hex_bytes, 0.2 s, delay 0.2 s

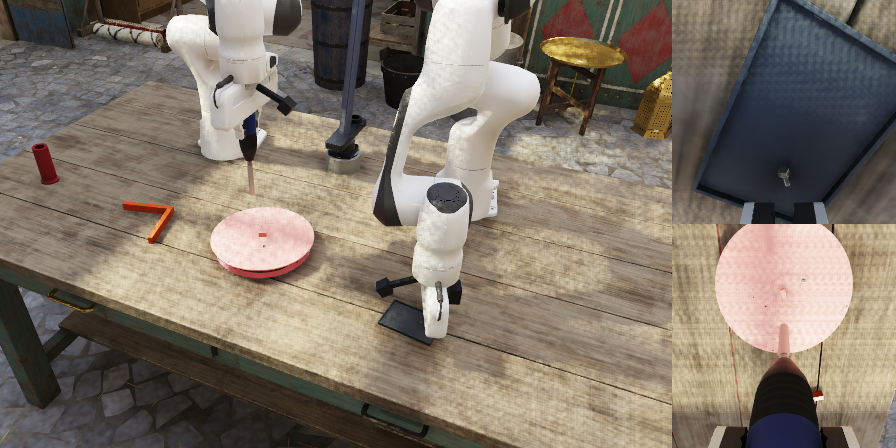R -172 534 1059, -1 100 0, -40 -1 -92, 37. L 199 810 809, 1 100 0, 5 0 100, 9. Camera 1603, 1 59 81, 100 -2 0

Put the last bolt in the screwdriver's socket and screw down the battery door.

800800800800800800FDA7FD8118477FB7FF79EE0E
